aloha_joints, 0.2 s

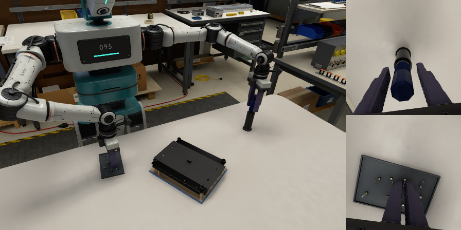R joints 81 21 -116 112 -110 67 7, 323 -67 15, 0 -1 -100, 100 0 0, 7. L joints 79 89 -89 73 -87 81 -118, 353 655 145, 0 0 -100, 98 -21 0, 52. Torso joints 392. Base. Camera 1091 -165 782, -74 37 -57, 43 90 2
[1.378, 1.553, -1.548, 1.267, -1.525, 1.410, -2.066, 0.40, 1.408, 0.373, -2.030, 1.957, -1.928, 1.161, 0.120, 0.05, 0.392, 0.000, 0.000, 0.000]

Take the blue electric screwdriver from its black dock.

[1.361, 1.548, -1.559, 1.256, -1.510, 1.382, -2.074, 0.40, 1.404, 0.371, -2.032, 1.952, -1.932, 1.158, 0.119, 0.07, 0.391, 0.000, 0.000, 0.000]
